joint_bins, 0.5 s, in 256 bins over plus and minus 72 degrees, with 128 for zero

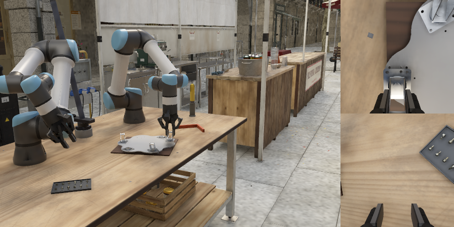R joints -57 -37 145 99 65 -57, 354 -443 149, 27 34 -90, 1 -93 -35, 39. L joints 23 24 102 126 90 -47, 553 64 81, 0 0 -100, -94 -34 0, 21. Camera 1423 -1412 576, -49 84 -23, 86 50 -2

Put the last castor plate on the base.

109 144 122 138 144 137 116 128 128 128 128 128 128 41
